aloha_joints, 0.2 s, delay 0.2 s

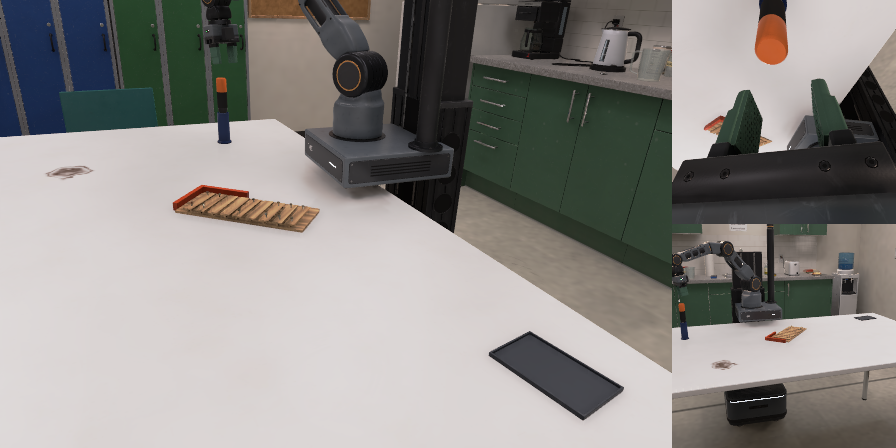R joints 58 36 70 1 83 9, 338 -435 272, -6 15 -99, -92 -39 0, 48. Torso joints 480. Base. Camera 648 1265 469, -35 -84 -41, -93 37 3
[1.012, 0.625, 1.227, 0.025, 1.451, 0.155, 0.51, 0.480, 0.000, 0.000, 0.000]

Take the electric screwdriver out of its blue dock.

[1.057, 0.625, 1.225, 0.025, 1.450, 0.154, 0.51, 0.480, 0.023, 0.001, 0.074]
